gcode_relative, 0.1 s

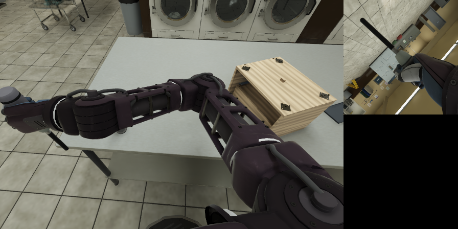R 470 140 371, 96 25 -10, -26 96 -14, 0, tips 30 53 86, 17 30 59, 4 29 59, -8 26 55, -18 25 54. Base. Head -26 51. Camera 120 -34 632, 56 -27 -78, -44 -90 0

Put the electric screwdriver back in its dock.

G91 G1 X7.9 Y-8.6 Z-5.8 A0.1 B-0.1 C-1.8 S0.0
M100 (index) -0.5 0.0 1.0
